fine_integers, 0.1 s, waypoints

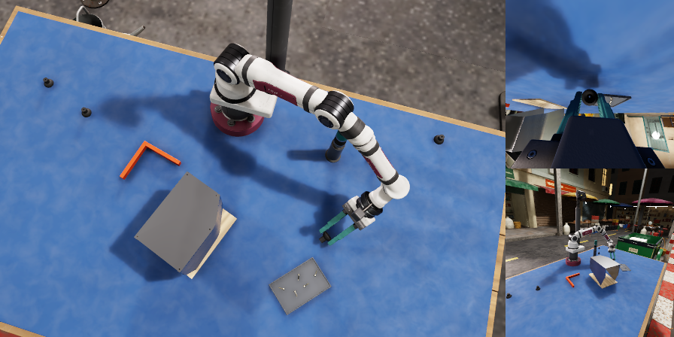R 308 362 36, 57 -47 -67, 65 76 0, 29. Camera 560 228 1307, -29 -10 -95, -29 96 -1
30790,36215,3559,8046,21948,-3501,2947

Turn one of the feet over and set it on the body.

31222,32116,7055,9228,23315,-3212,2372
